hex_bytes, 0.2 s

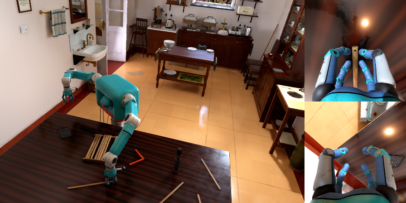R -707 1140 1916, 1 100 -1, -11 -1 -99, 50, tips 0 -31 123, 32 0 123, 0 32 123, -32 0 123. L -185 1296 1129, -1 100 0, 87 0 -50, 32, tips 0 21 123, 23 0 123, 0 -24 123, -23 0 123. Base. Camera 2069, 4 49 87, 100 -8 0

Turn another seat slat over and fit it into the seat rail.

8008008008008008009A2800800800800800800800800800800800800800800800800800800D4A8007FB7F47DF8007EF8008217EE8258007EF800800800
